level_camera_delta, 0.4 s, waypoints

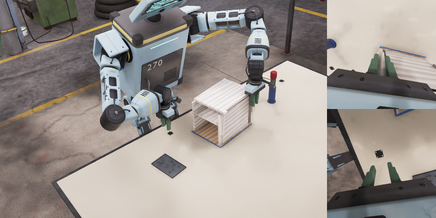R -103 1208 1567, 0 100 0, 61 0 -79, 34. L 359 1126 1600, 0 100 1, -73 1 -68, 19. Base. Camera 1272, -6 57 82, 100 10 0

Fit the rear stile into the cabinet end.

R500500500 L488506497501501504490 B500500500
